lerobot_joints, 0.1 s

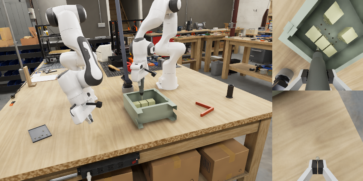R joints -16 16 19 144 56 16 -116, 535 -343 88, 20 32 -93, 90 -44 4, 2. L joints 39 -5 13 149 2 35 -82, 325 18 182, 0 0 -100, 74 -67 0, 37. Camera 1412 -333 582, -89 26 -37, 30 95 -5
{"right_j1.pos": -16.3, "right_j2.pos": 15.8, "right_j3.pos": 19.0, "right_j4.pos": 143.6, "right_j5.pos": 56.0, "right_j6.pos": 16.0, "right_j7.pos": -116.1, "right_grip.pos": 2, "left_j1.pos": 39.0, "left_j2.pos": -4.8, "left_j3.pos": 13.4, "left_j4.pos": 149.5, "left_j5.pos": 2.0, "left_j6.pos": 35.4, "left_j7.pos": -81.5, "left_grip.pos": 46}

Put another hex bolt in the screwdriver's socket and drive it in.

{"right_j1.pos": -18.0, "right_j2.pos": 15.3, "right_j3.pos": 22.1, "right_j4.pos": 144.0, "right_j5.pos": 64.0, "right_j6.pos": 16.8, "right_j7.pos": -119.0, "right_grip.pos": 0, "left_j1.pos": 39.0, "left_j2.pos": -5.1, "left_j3.pos": 13.4, "left_j4.pos": 149.7, "left_j5.pos": 2.1, "left_j6.pos": 35.1, "left_j7.pos": -81.4, "left_grip.pos": 34}
